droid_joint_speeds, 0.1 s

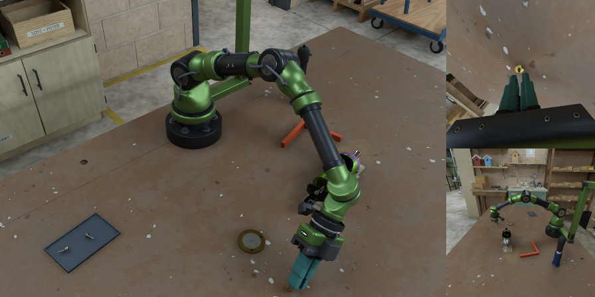R joints -10 61 -26 65 -35 59 9, 572 -163 32, 9 -60 -79, 29 78 -56, 8. Camera 884 -635 871, -58 49 -65, 65 76 0

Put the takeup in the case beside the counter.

[0.06, -0.03, 0.04, 0.05, 0.05, -0.12, 0.03, 0.90]
